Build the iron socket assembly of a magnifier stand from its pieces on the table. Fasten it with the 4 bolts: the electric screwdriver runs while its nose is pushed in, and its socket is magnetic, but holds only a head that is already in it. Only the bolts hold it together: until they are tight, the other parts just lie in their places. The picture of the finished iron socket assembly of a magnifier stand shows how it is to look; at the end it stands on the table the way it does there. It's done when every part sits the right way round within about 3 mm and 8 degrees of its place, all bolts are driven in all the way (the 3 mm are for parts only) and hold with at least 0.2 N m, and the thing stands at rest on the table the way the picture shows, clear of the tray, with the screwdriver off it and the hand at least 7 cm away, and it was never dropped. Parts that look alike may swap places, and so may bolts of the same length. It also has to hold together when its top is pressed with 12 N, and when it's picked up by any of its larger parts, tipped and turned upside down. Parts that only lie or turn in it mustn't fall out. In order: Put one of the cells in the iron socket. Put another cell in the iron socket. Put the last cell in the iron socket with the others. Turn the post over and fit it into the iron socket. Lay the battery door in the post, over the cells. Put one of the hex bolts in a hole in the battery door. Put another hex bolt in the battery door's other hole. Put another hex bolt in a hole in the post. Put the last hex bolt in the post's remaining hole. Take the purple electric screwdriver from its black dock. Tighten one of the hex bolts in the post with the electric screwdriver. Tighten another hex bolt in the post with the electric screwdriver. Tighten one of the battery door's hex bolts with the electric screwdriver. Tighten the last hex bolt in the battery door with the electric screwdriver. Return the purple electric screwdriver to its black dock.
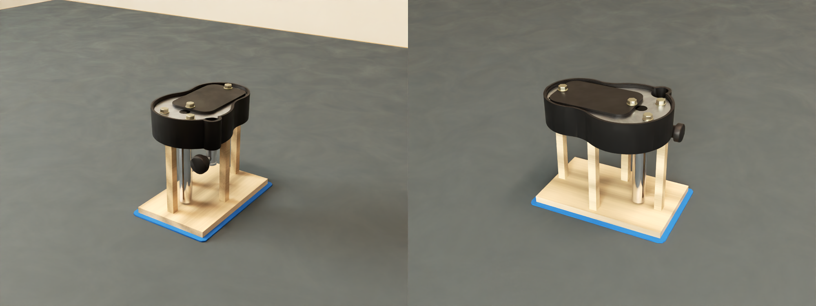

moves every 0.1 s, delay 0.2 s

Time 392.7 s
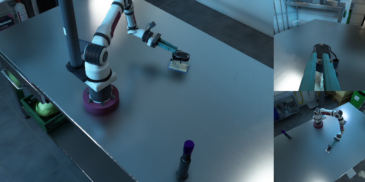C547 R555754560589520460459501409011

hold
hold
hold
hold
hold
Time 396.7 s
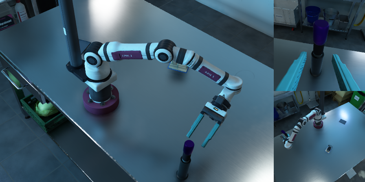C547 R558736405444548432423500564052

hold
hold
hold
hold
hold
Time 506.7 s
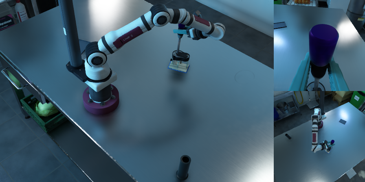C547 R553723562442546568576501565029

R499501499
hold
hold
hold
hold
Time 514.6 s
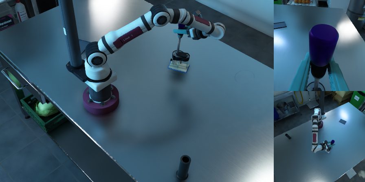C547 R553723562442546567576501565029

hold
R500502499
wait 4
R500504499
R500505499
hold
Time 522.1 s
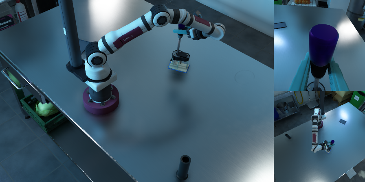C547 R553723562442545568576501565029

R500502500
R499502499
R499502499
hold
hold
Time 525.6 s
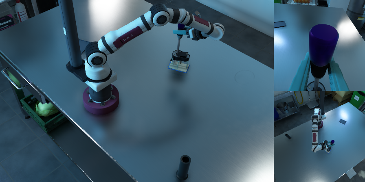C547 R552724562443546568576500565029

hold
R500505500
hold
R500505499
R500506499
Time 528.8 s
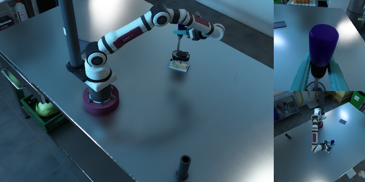C547 R552724562442546568576500565029

hold
hold
hold
hold
hold
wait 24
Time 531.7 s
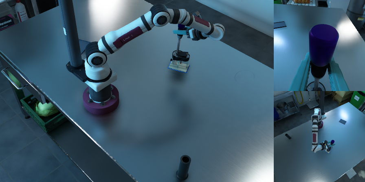C547 R553724562442546568576500565029

hold
hold
hold
hold
hold
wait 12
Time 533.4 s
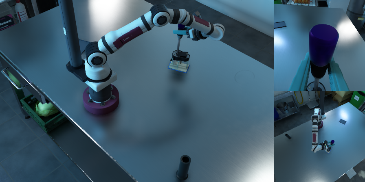C547 R553724562442546568576500565029

hold
hold
hold
hold
hold
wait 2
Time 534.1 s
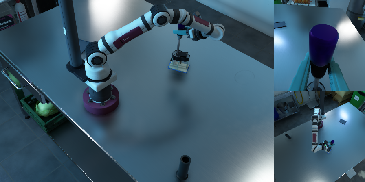C547 R553724562442546568576500565029

hold
hold
hold
hold
hold
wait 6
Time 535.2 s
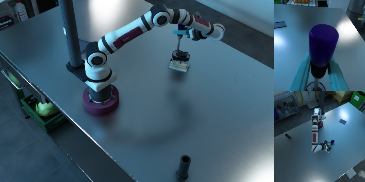C547 R553724562442546568576500565029

hold
hold
hold
hold
hold
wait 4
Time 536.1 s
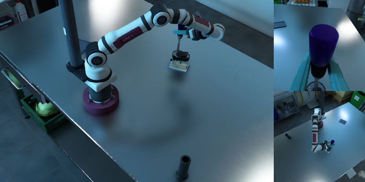C547 R553724562442546568576500565029

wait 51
R500505499
hold
R499505499
R499504499
hold
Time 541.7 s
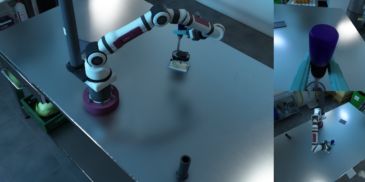C547 R553724562442546568576500565029

R500503499
hold
R500502499
hold
R500502500
R500502500
hold
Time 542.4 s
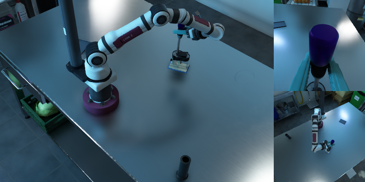C547 R552724562443546568576500565029

R500501499
hold
R500501499
R500500499
hold
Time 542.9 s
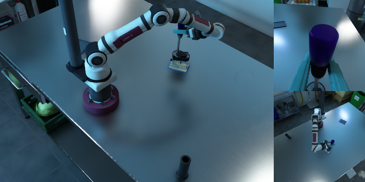C547 R552723562443546568576500565029

hold
hold
hold
hold
hold
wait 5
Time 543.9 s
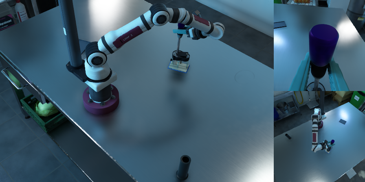C547 R552723562443546568576500565029

hold
hold
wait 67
R500500499
R501499498500500500500
hold
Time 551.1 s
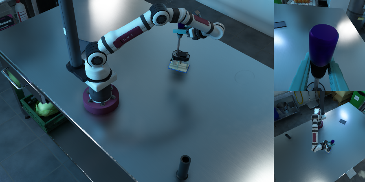C547 R552723562443546568576500565029

hold
hold
hold
hold
hold
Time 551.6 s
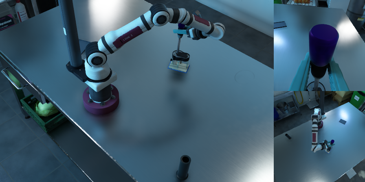C547 R553723561443546568576500565029

hold
hold
hold
hold
hold
hold
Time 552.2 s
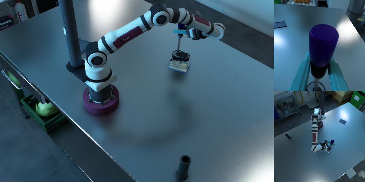C547 R553723561443546568576500565029

hold
hold
hold
hold
hold
hold
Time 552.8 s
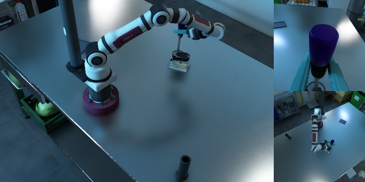C547 R553723561443546568576500565029

hold
hold
hold
hold
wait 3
R501499499
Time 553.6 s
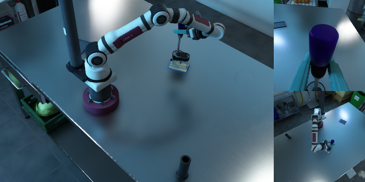C547 R553723561443546568576500565029

R501499498
hold
hold
R500500500
hold
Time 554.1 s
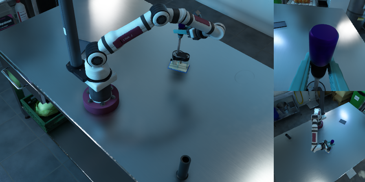C547 R553723561443546568576500565029

hold
hold
hold
hold
hold
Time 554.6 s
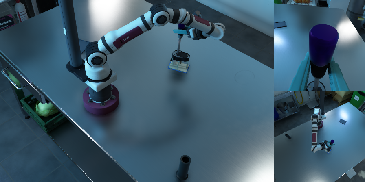C547 R553723561443546568576500565029

hold
hold
hold
hold
hold
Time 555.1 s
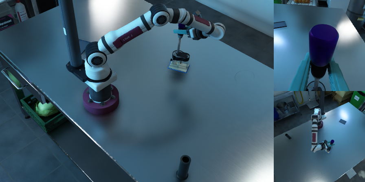C547 R553723561443546568576500565029

hold
hold
hold
hold
hold
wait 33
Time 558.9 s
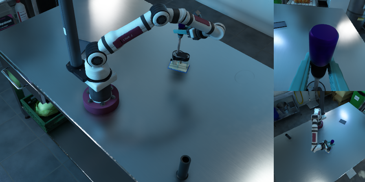C547 R553723561443546568576500565029

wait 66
R500501501499500499500
R499501502498500499500
R499501502498500499500
hold
hold
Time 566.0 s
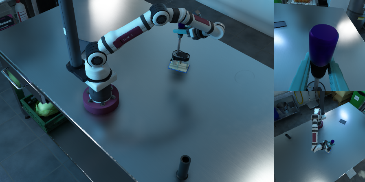C547 R553723561443547567576500565029

hold
hold
hold
R500501500
R500502500
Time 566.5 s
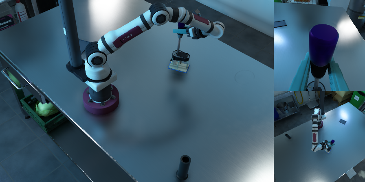C547 R552723562443548567576500565029

R500503500
R501503499
R501503499
hold
R500503499
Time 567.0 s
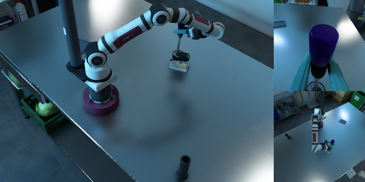C547 R552723562443547567576500565029

R500503499
R500503499
R500504499
hold
hold
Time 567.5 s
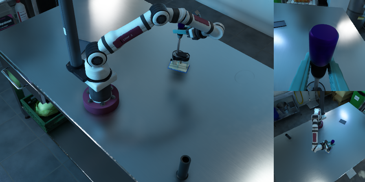C547 R552724562443547567576500565029

hold
hold
R501504499
hold
hold
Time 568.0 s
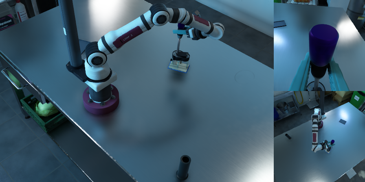C547 R552724562443547567576500565029

R500503499
hold
hold
hold
hold
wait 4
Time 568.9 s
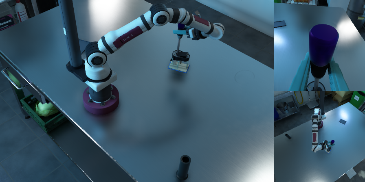C547 R552724562443547567576500565029

hold
hold
hold
hold
hold
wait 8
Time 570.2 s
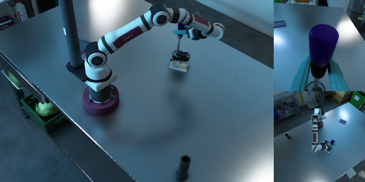C547 R552724562443547567576500565029

hold
hold
hold
hold
hold
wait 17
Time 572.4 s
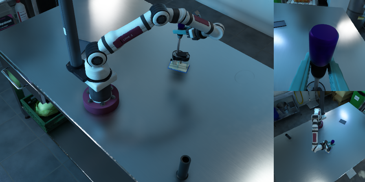C547 R552724562443547567576500565029

hold
R500502499
R500499499499500500500
R500497499500500500500
R500498499
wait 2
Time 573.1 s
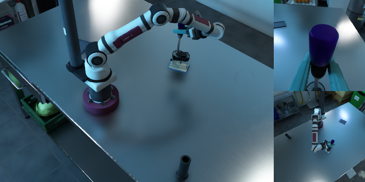C547 R552723562443546568576500565029

hold
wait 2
R501500499
R501500498500500500500
R501500497
hold
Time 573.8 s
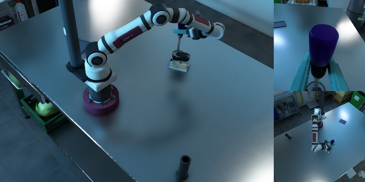C547 R553723561443546568576500565029

hold
hold
hold
hold
hold
hold
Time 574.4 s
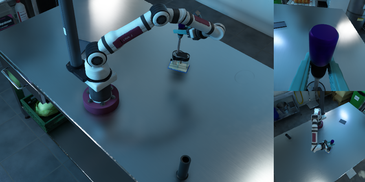C547 R553723561443546568576499565029

hold
hold
hold
hold
hold
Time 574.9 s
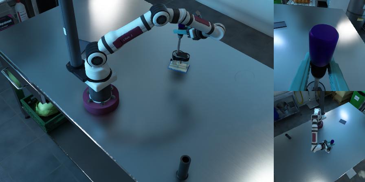C547 R553723561443546568576499565029

hold
hold
hold
hold
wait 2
R501500499
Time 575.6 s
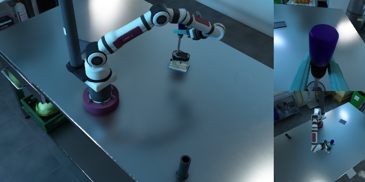C547 R553723561443546568576499565029

R501500498500500500500
R501501498
R501501499
hold
hold
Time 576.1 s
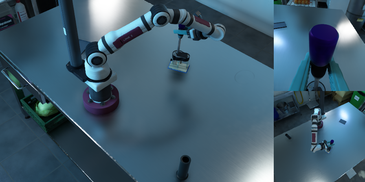C547 R553723560442545568576499565029

hold
hold
hold
hold
hold
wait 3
